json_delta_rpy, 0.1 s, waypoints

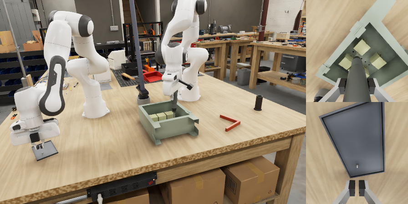R 457 -634 54, 10 1 -99, -10 99 0, 7. L 425 75 186, -1 -1 -100, 70 -72 0, 37. Camera 1413 -333 582, -89 26 -37, 30 95 -5

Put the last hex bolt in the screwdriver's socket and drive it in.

{"right": {"position": {"x": -0.2, "y": -0.1, "z": -0.5}, "rotation": {"roll": -0.2, "pitch": 0.1, "yaw": 0.3}, "grip": 0.10}, "left": {"position": {"x": 0.0, "y": -0.1, "z": -3.3}, "rotation": {"roll": 0.0, "pitch": -0.1, "yaw": 0.0}, "grip": 0.34}}
